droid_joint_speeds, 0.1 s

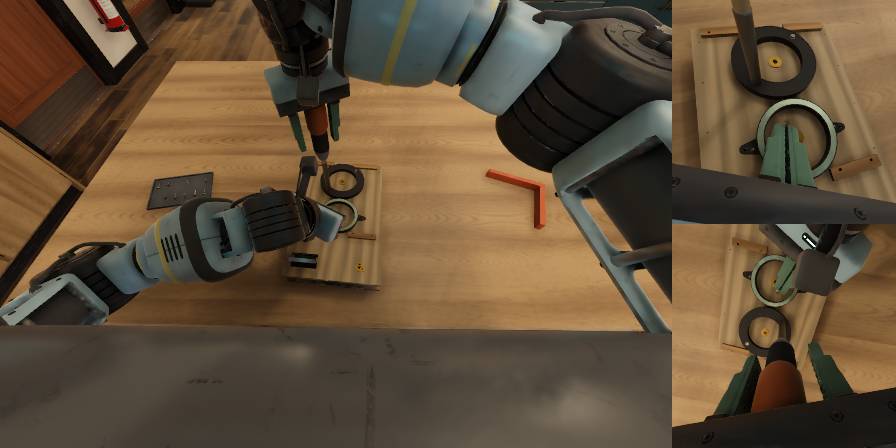R joints 125 -1 -82 66 -92 103 -135, 551 37 189, 1 -8 -100, -37 93 -8, 52. L joints 78 26 -68 124 25 -83 -130, 484 15 49, 58 -33 -75, -50 -87 1, 2. Torso joints 349. Base. Camera 200 0 473, 51 1 -86, 1 -100 0

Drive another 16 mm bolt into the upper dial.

[-0.03, 0.04, 0.04, 0.03, 0.01, -0.03, 1.42, 0.53, 0.00, 0.00, 0.00, 0.00, 0.00, 0.00, 0.00, 1.00, 0.000, 0.000, 0.000, 0.00]
